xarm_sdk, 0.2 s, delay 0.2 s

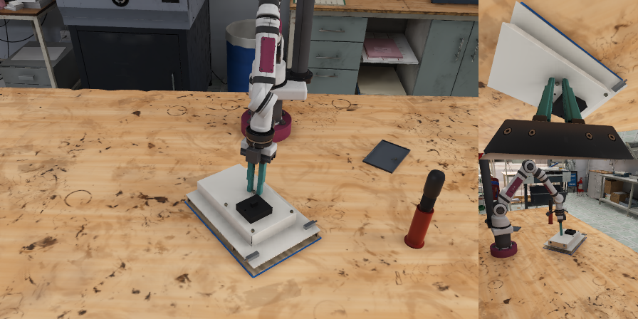R 403 -36 76, 9 -5 -99, 42 91 0, 15. Camera 1276 -46 815, -80 -3 -60, -4 100 0
arm.set_servo_cartesian([402.8, -35.6, 76.4, -179.7, 6.1, 155.3])
arm.set_gripper_position(163)

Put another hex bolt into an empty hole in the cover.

arm.set_servo_cartesian([402.3, -35.6, 85.4, -179.6, 6.1, 155.3])
